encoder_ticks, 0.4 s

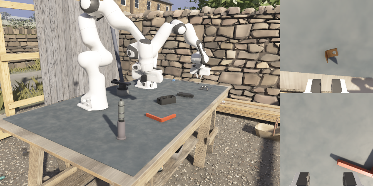R joints -6 -20 22 162 35 42 -108, 389 -248 185, -7 24 -97, 99 11 -4, 40. L joints -17 32 -32 124 31 32 25, 402 793 67, -2 0 -100, -99 -13 2, 12. Camera 1057 -1378 490, -52 81 -27, 84 54 2
1981,1825,2302,3896,2441,2524,819,40,1853,2416,1679,3462,2399,2411,2333,12

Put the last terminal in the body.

1971,1774,2238,3930,2411,2550,675,40,1861,2439,1670,3452,2449,2420,2459,12
